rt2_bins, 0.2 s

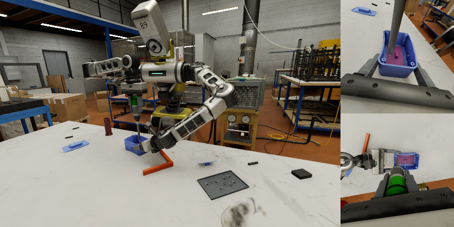R 374 32 229, 0 0 -100, 1 -100 0, 35. L 356 38 41, -31 -85 -43, -94 34 0, 81. Base. Camera 934 491 406, -86 -44 -28, -44 90 -5

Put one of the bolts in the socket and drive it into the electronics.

0 128 128 125 128 128 128 198 128 128 128 128 128 128 90 128 128 128
